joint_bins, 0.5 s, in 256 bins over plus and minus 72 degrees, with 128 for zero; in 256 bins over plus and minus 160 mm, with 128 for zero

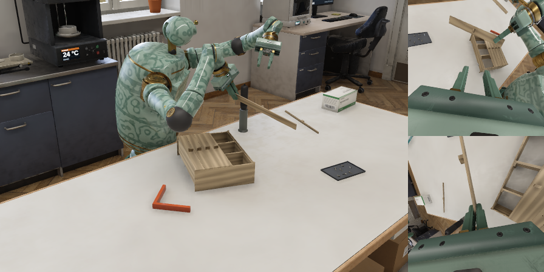R joints 95 61 -35 130 143 -129 -32, 466 -239 275, 43 28 -86, -47 -74 -48, 4. L joints 118 20 -68 73 154 -95 3, 565 -25 350, -12 -75 -65, -99 2 16, 34. Torso joints 165. Base. Camera 630 -1870 834, -16 90 -41, 98 18 0

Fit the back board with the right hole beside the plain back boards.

137 100 130 127 127 134 123 3 125 120 128 128 118 140 129 79 127 128 128 128
